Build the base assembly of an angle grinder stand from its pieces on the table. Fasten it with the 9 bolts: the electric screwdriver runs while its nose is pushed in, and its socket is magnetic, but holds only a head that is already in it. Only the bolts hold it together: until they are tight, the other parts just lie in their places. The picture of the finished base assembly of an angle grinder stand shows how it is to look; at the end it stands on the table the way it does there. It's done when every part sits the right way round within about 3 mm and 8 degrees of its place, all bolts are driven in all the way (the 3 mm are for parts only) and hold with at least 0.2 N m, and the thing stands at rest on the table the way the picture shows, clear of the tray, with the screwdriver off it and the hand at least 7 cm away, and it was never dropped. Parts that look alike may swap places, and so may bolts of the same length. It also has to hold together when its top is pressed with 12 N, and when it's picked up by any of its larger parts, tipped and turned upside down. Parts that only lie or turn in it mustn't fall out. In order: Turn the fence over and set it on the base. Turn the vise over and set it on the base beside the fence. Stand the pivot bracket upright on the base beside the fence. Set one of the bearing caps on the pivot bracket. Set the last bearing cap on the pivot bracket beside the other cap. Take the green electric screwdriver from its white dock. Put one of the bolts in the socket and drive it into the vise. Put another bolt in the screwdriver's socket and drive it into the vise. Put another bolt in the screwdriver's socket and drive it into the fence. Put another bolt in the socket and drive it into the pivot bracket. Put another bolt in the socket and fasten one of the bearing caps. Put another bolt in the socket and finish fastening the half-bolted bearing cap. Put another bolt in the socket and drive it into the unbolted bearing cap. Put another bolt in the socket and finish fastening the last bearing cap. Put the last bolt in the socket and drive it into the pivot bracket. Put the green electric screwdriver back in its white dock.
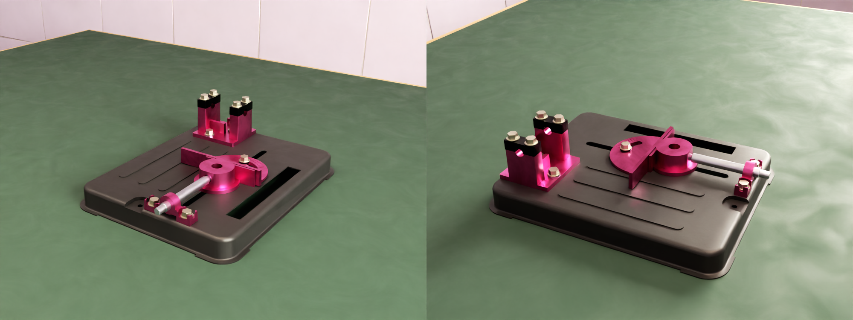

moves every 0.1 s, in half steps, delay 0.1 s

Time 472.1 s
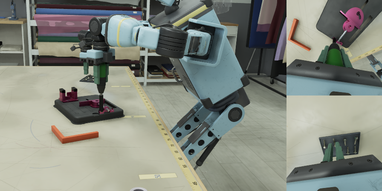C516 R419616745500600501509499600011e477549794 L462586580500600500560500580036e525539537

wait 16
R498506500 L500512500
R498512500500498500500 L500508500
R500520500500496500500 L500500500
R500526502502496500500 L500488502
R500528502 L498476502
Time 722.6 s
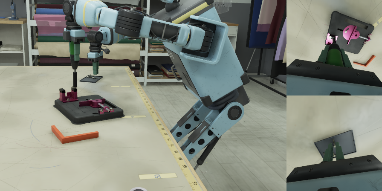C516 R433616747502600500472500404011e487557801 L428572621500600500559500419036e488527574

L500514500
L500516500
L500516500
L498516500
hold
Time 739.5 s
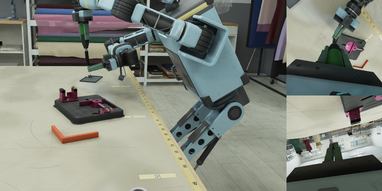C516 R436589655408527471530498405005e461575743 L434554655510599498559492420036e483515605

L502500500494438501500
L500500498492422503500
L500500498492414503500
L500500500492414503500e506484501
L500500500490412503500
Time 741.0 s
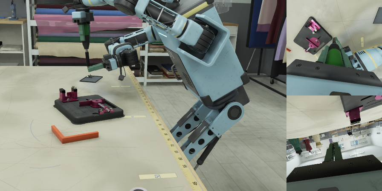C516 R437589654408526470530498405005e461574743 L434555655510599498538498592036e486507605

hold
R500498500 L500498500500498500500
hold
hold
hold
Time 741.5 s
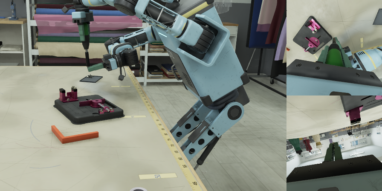C516 R436589654408526470530498405005e461574743 L434555655510599498537498593036e486507605

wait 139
R500502500500500500514
R500502500500500500506
hold
hold
R504498501
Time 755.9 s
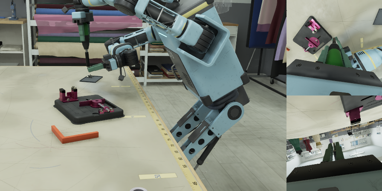C516 R436590654408526470530498405011e461574743 L434555655510599498537498593036e486507605

R510494503
R519494509500500498500
R526494518501500496500 L500496498
R526496530499502492500 L497496492
R517500551498502484500 L489496478500500502500
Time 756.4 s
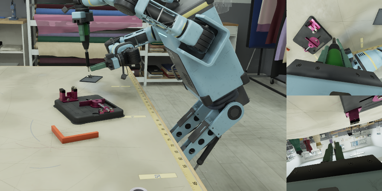C516 R440588657409528470530498405011e461575744 L434555655510599498537498593036e486507605

R504508569500502474500 L480498459
R490516581501504468500e513482589 L471498437501500504500
R481520588501506464500 L465500422501500506500
R477520590499508464500 L462504414501500506500
R479520592499508464500 L462504414501500506500
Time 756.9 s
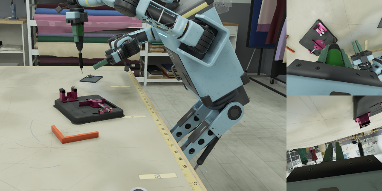C516 R440591675417549473526491404011e464572764 L427555642507600499537499593036e487508598

R480526594501508462500 L462504412501500506500
R483528592503508462500 L466506416
R481526590503508464500 L470512425501500504500
R481522586503510464500 L476518442
R481520590503510464500 L483524463499500504500e502508484
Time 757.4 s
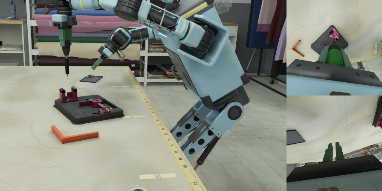C516 R434598701437575480514485402011e476563788 L418557619502600500538499593036e487512588

R481520592503510464500 L492526483
R478522596505512464500 L499522496
R480524596507512465500 L502516498
R484522595507512465500 L502506500
R487520593507512465500
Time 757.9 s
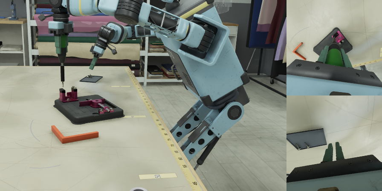C516 R429604726465593488498487401011e486556800 L416564614500600499538500593036e487515585

R485516591507512465500
R484516585509512467500
R485520577508510471500
R489526559507508479500e491498495
R494532540506506487500
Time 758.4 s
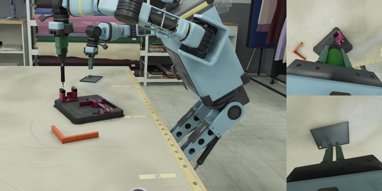C516 R425609749495600497485496401011e487555801 L416564614500600500538500593036e487515585

R495530521503504492500
R499524508
R500518500502500500500
hold
hold
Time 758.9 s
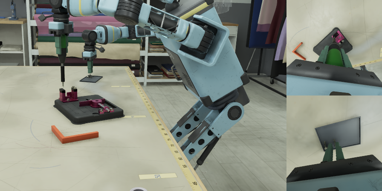C516 R424616755502600500482500402011e486556800 L416564614500600500538500593036e487515585

hold
hold
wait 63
L500502502
L500506502
L502508502
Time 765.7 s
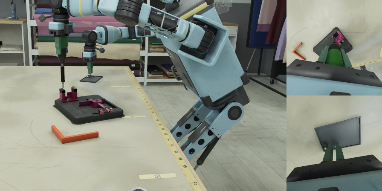C516 R424616755502600500482500402011e485556800 L416565614500600500538500593036e487515585

L502508500
L500508500
L500508500
L500504500
L500500500
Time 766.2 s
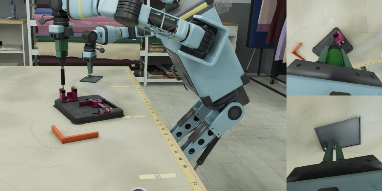C516 R424616755502600500482500402011e485556800 L416568614500600499538500593036e487516584

L500500500
hold
L502500500
hold
L502500500
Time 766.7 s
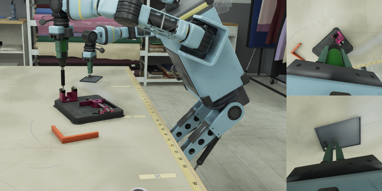C516 R424616755502600500482500402011e485556800 L416568614500600500538500593036e487517584

hold
L500500502
L498500502
hold
L498500498
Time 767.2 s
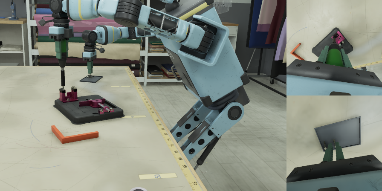C516 R424616755502600500482500402011e485556800 L416569614500600500538500593036e487517584

L500500498
L502500498
L502504500
L500508502
L500510502
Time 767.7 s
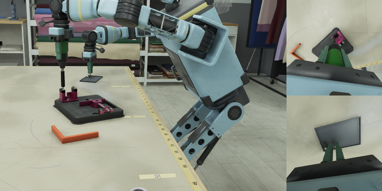C516 R424616755502600500482500402011e485556800 L416570614500600500538500593036e487517584

L500508500
L500508500
L500510500
L500498500
hold
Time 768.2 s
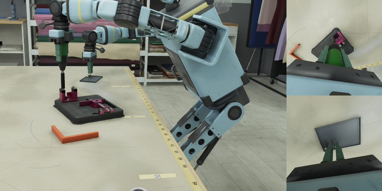C516 R424616755501600500482500402011e485556800 L416572614500600499538501593036e487519584

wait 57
L500496500
hold
hold
L502498500
L502500500
